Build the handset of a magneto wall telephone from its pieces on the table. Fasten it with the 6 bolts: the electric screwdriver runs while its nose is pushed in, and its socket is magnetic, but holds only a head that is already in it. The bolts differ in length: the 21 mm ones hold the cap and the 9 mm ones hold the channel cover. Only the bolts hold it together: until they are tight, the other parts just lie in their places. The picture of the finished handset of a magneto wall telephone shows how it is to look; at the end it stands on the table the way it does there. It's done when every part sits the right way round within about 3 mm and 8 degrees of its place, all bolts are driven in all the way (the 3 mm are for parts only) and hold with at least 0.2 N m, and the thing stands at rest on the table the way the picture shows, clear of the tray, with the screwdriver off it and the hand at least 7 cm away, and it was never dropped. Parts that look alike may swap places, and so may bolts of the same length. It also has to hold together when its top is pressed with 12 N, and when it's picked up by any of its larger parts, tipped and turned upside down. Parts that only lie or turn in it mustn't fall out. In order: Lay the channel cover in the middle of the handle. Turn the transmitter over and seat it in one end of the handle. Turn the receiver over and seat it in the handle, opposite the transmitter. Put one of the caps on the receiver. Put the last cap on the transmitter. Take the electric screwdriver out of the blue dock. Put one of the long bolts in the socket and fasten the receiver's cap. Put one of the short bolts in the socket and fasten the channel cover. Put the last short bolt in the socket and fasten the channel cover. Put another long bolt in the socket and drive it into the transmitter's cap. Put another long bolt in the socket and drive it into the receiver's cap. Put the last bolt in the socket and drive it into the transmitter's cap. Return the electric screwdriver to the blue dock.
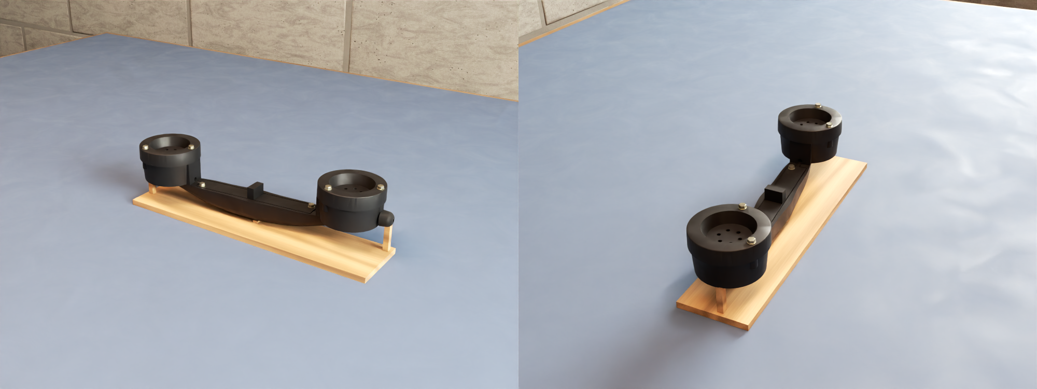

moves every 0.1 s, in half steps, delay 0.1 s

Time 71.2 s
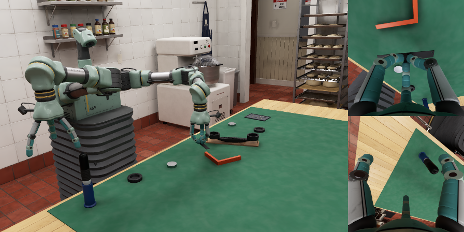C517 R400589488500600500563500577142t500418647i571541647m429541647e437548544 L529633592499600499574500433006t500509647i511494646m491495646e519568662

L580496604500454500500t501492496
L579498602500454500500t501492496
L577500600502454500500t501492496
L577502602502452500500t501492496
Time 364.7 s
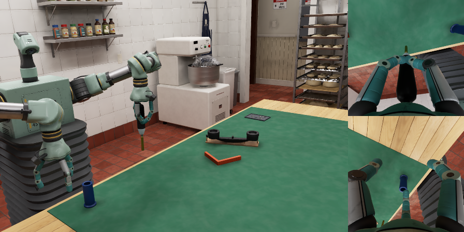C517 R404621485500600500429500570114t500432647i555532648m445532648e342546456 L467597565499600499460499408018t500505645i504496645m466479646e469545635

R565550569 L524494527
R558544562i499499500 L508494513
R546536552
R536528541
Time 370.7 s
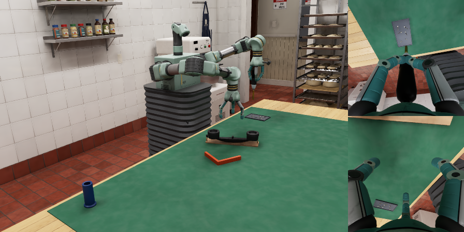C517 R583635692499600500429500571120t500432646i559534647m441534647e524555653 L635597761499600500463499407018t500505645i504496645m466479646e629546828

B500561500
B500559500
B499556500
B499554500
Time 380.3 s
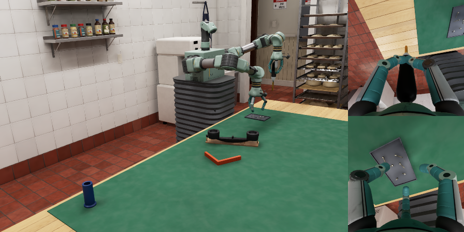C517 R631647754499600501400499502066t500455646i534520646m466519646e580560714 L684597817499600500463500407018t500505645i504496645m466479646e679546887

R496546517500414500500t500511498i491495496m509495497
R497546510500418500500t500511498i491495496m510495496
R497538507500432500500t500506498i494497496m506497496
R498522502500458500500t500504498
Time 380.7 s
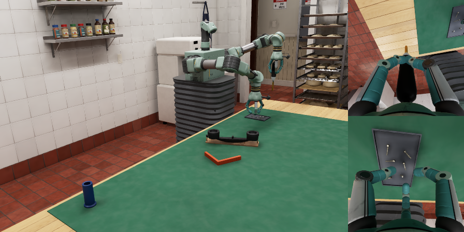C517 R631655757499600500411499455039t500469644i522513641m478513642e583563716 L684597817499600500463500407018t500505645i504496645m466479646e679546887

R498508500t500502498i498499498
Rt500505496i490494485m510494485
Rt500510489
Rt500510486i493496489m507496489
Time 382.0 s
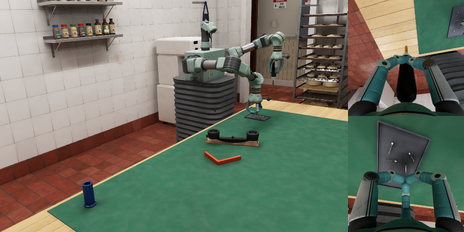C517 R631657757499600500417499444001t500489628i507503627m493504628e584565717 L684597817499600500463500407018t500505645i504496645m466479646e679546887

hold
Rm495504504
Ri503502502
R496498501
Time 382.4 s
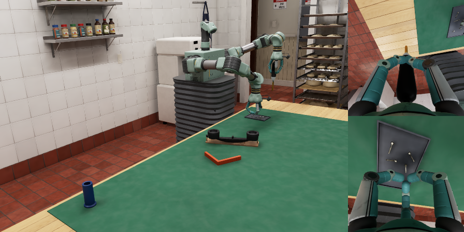C517 R631657757499600500417499444009t500487632i511506632m489506632e584565717 L684597817499600500463500407018t500505645i504496645m466479646e679546887

hold
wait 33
R498504500500498498500
R498514500
R498524500
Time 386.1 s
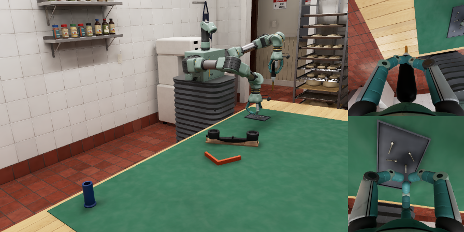C517 R631657757499600500418499443011t500486632i512507632m488507633e584565717 L684597817499600500463500407018t500505645i504496645m466479646e679546887

R496528501
R496526501
R496522501
R498516500
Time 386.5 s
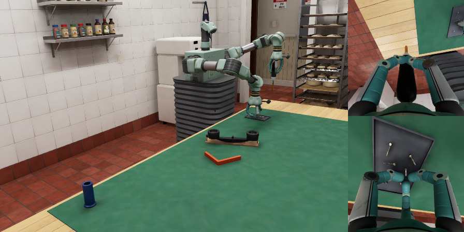C517 R631662757499600500418499443011t500486632i512507632m488507633e585568717 L684597817499600500463500407018t500505645i504496645m466479646e679546887

hold
hold
hold
Rt500501500i499499500m501499500
Rt500503499i496497498m504497498
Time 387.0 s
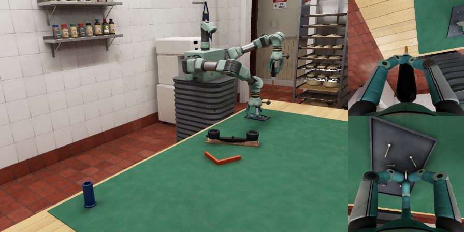C517 R631664757500600500418500443011t500486632i512507632m488507632e585570717 L684597818500600500463499407018t500505645i504496645m466479646e679546887

Rt500505498i494496496m507496496
R496500501t500505498i494496496
Rt500504498i495497497m505497497
hold
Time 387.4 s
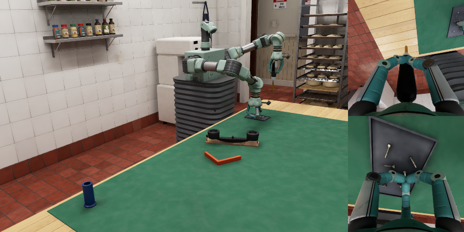C517 R631664757500600500418500443001t500491631i508504630m493504630e585570717 L684597817499600500463500407018t500505645i504496645m466479646e679546887

Rt500503499i495497498m504498498
Rt500502500i497498499m502499500
Rt500501500i498499499m501500500
R498496500t500502500m502499500
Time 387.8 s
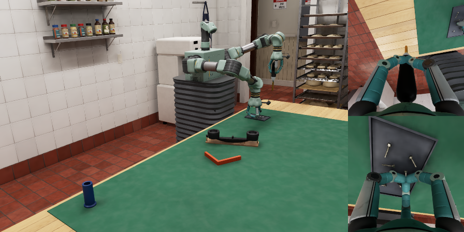C517 R631664757500600500418499443000t500492631i507504631m494503630e585570717 L684597817499600500463500407018t500505645i504496645m466479646e679546887

R498490500i497499498
R498484500m502499499
R498478500i497498498
R496474501
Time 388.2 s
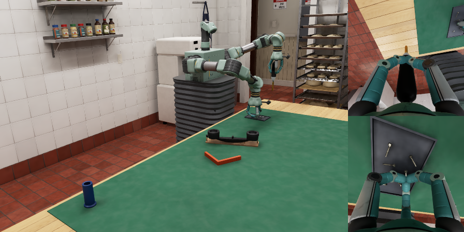C517 R631663757499600500418499443000t500492631i507504631m494504631e585569717 L684597817499600500463500407018t500505645i504496645m466479646e679546887

R496474501
R496474499t500502499
R498476498
R498480498
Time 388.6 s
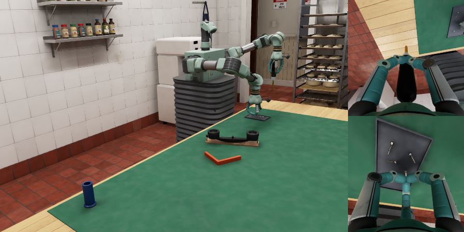C517 R631659757500600500418500443000t500492631i507504631m494504631e584566717 L684597817499600500463500407018t500505645i504496645m466479646e679546887

hold
hold
R496498501
hold
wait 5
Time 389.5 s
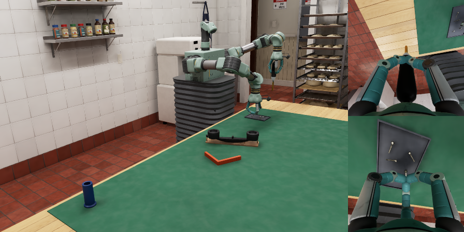C517 R631657757500600500418500443000t500492631i507504631m494504631e584565717 L684597817499600500463500407018t500505645i504496645m466479646e679546887

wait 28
R498488500507490491500 L490492489
R496472499517474475500 L480486473498498502500
R495456497527458460500 L466476446497496505500
R491444493529448449500 L453468424495494505500
R491444491528446443500 L446464407493492507500
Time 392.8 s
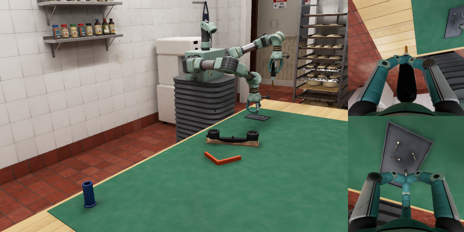C517 R632654757510599508426512434000t500492631i507504631m494504631e577565711 L682596814498600499464498407018t500505645i504496645m466479646e680545884

R492444489526446440500 L445464399493492507500
R498448484521448436500 L446462395493492507500
R501452478519450435500 L446458395493492509500
R500456472515454433500 L447456397491492509500
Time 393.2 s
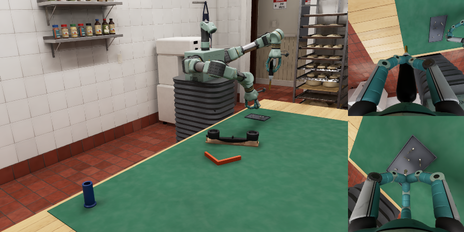C517 R632645756536589529459543420000t500492631i507504631m494504631e557569700 L673590798495600495469494405018t500505645i504496645m466479646e680542870

R501458467511458434500 L446456403491492509500
R503462465509464434500 L444460407493492507500
R505464465506468432500 L446464409493492507500
R505468465504472431500e414618506 L448468406493492507500
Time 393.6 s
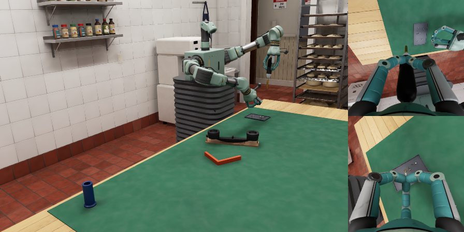C517 R633637751556568547499557418000t500492631i507504631m494504631e538577695 L664584780490599491474488404018t500505645i504496645m466479646e678539854

R503470465500474431500e422638519 L449476398493492507500
R503474467498478434500 L446484393493492509500m536523481
R501482478499486452500 L449498398493492509500
R501490490500492472500 L455508412493492507500
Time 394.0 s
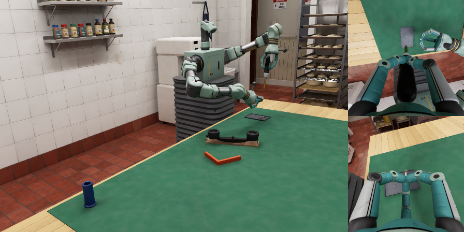C517 R634632745569543558533552421000t500492631i507504631m494504631e525596697 L655580763486598487479484404018t500505645i504496645m466479646e674537839

L464512434495494505500
R501496506 L473510453495496505500
L482504474
hold
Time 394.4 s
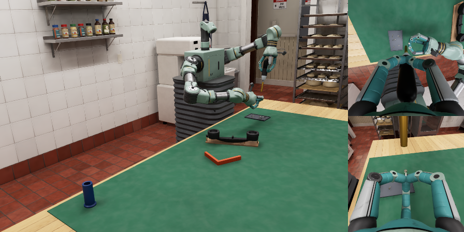C517 R634630743572534560542547423000t500492631i507504631m494504631e522603699 L648582750483597484483481403018t500505645i504496645m466479646e670540827

L496496499
hold
hold
hold
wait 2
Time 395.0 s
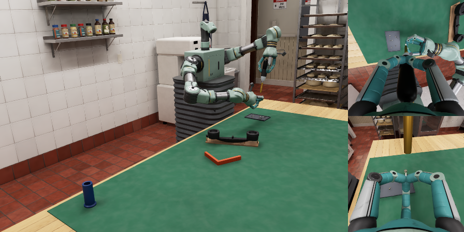C517 R634630744572534560542547423000t500492631i507504631m494504631e522603699 L647582748482597483483480404018t500505645i504496645m466479646e669541826

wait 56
L499498504
L494512503
L490528503
L488538500
L490536497
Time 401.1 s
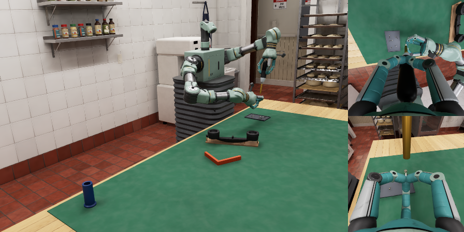C517 R634630744572534560542547423000t500492631i507504631m494504631e522603699 L646586748482597483483480404018t500505645i504496645m466479646e670542826

L492522499
R498496502 L496510501
hold
hold
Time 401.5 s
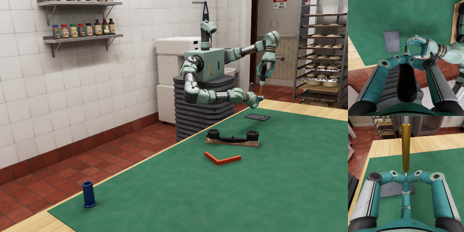C517 R634630744572534560542547423000t500492631i507504631m494504631e522603699 L645590747482597483483480404018t500505645i504496645m466479646e671545825

R501496504
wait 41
L499496506
hold
L499498506
hold
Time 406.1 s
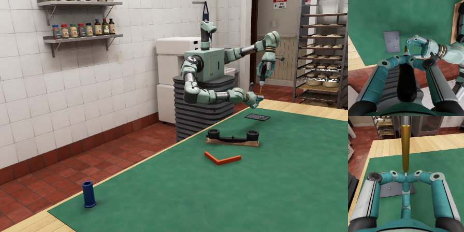C517 R634630744572534560542547423000t500492631i507504631m494504631e522603699 L645590747482597483483480404018t500505645i504496645m466479646e671545825

L499500504
hold
hold
Rm503498499
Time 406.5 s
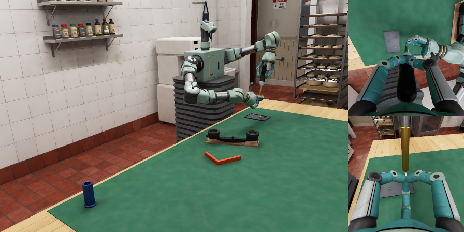C517 R634630744572534560542547423000t500492631i507504631m494504631e522603699 L645591747482597482483480404018t500505645i504496645m466479646e671546825

hold
hold
Ri496498498
hold
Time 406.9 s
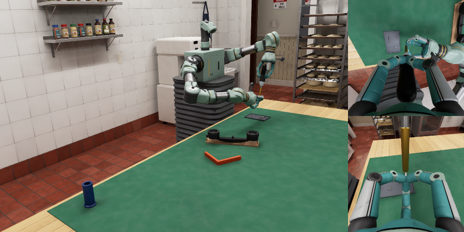C517 R634630744572534560542547423000t500492632i507504631m494504631e522603699 L645591747482597482483480404018t500505645i504496645m466479646e671546825

hold
Rt500503499
hold
L498496502500502500500
L498496500498512498500
Rt500503498 L496496501495526497500
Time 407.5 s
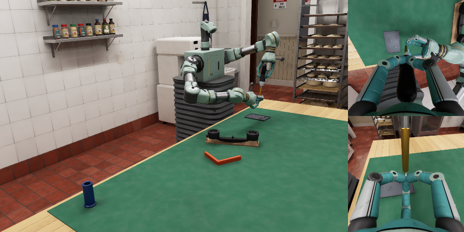C517 R634630744572534560542547423000t500492632i507504632m494504632e522603699 L645591747482597483483480404018t500505645i504496645m466479646e671546825

L496494499493536493500
L496492499493544493500
L494494499491546493500
L492496499491546493500
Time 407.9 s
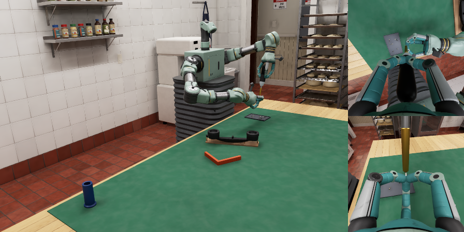C517 R634630744572534560542547423000t500492632i507504632m494504632e522603699 L645590746482597483463477410018t500505645i504496645m466479646e670545824

L490496499491546493500
L492496501493538493500
L498494502498510498500
L505494505503482504500
